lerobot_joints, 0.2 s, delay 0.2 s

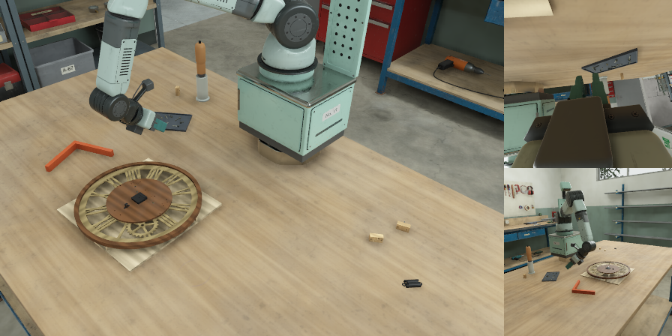R joints 30 62 6 100 -38 64 -9, 272 -274 68, -70 -18 -69, 25 -97 -1, 18. Camera 889 697 791, -57 -54 -62, -70 71 2
{"j1.pos": 30.0, "j2.pos": 62.1, "j3.pos": 6.1, "j4.pos": 100.2, "j5.pos": -37.6, "j6.pos": 63.7, "j7.pos": -9.4, "grip.pos": 19}

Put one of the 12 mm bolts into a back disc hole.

{"j1.pos": 30.1, "j2.pos": 70.0, "j3.pos": -1.6, "j4.pos": 97.3, "j5.pos": -43.8, "j6.pos": 68.1, "j7.pos": -11.6, "grip.pos": 19}
